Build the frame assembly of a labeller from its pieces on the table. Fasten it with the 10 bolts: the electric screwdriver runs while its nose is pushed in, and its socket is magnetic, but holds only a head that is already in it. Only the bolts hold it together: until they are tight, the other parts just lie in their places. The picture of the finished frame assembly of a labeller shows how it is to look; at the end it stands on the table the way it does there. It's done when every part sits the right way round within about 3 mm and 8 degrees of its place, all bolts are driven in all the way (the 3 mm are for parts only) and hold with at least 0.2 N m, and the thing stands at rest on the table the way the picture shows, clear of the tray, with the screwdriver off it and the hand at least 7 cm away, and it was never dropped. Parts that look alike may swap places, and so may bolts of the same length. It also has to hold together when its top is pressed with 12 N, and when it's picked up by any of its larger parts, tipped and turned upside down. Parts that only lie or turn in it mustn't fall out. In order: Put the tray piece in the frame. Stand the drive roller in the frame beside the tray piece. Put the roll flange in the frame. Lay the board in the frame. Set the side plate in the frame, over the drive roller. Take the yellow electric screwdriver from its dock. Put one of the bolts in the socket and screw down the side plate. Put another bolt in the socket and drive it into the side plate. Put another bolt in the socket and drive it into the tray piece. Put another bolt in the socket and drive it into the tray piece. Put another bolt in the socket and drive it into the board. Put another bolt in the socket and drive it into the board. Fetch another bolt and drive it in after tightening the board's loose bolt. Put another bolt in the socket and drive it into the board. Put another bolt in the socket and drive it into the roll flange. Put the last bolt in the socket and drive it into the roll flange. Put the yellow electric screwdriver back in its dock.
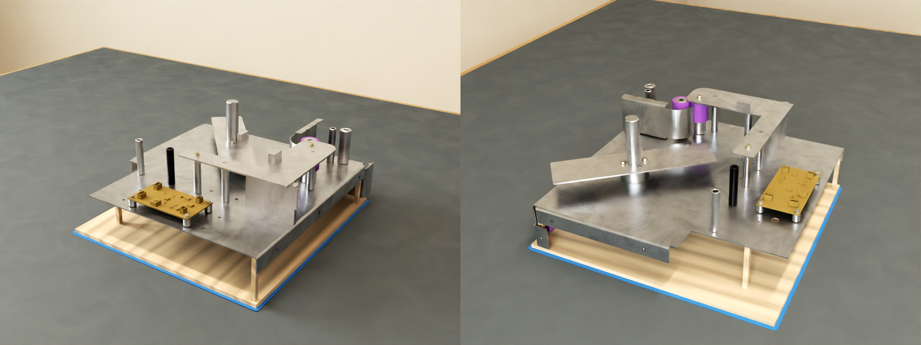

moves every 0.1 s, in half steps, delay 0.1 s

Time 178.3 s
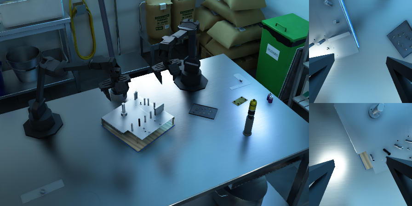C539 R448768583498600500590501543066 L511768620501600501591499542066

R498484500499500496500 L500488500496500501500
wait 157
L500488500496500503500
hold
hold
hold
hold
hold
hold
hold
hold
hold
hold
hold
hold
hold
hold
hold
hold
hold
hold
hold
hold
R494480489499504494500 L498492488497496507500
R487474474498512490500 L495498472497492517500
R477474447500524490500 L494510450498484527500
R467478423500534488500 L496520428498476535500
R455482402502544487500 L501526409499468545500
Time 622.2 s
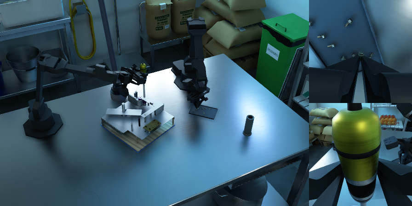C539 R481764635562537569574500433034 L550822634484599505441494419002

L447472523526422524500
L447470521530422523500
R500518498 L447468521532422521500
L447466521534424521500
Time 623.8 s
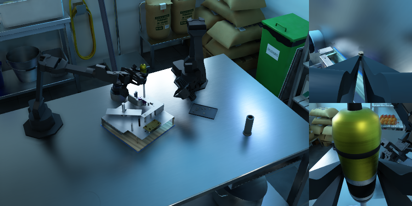C539 R482765635562537569574501433034 L519810645426565518561576480002

L463480496564444520500
L466480494560450518500
L477484496541466513500
L487490496
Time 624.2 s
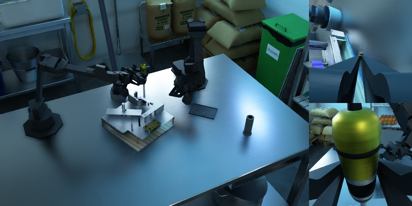C539 R482765635562537569574501433034 L513807644416552514554580527002

L494494499507494505500
L498496498
hold
hold
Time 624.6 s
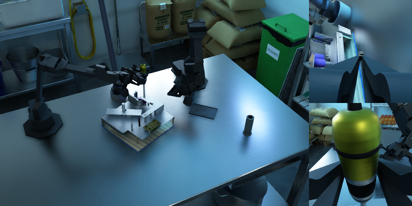C539 R482765635562537569574501433034 L512807644414549513551580533002

L493492497511492506500
L486486492532476511500
L480482489553464515500
L478480490564458518500
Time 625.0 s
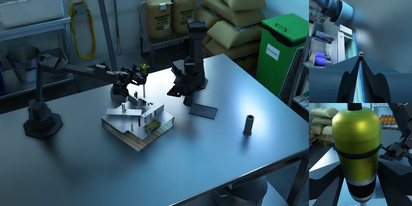C539 R482765635562537569574501433034 L511806644412546512546577544002

R500518498 L482482489558464517500
L488486490541474513500
L493488493522484508500
L497490494507492503500
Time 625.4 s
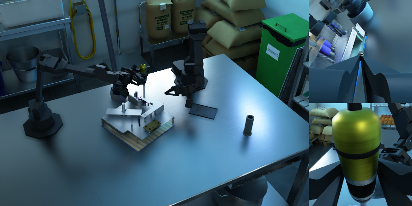C539 R482765635562537569574501433034 L508804642407536507530561573002

L499490496498498500500
hold
hold
R500518498
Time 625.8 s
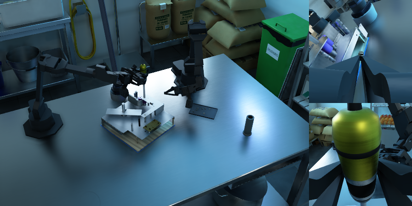C539 R482765635562537569574500433034 L508804642407536506528560575002

hold
hold
hold
hold
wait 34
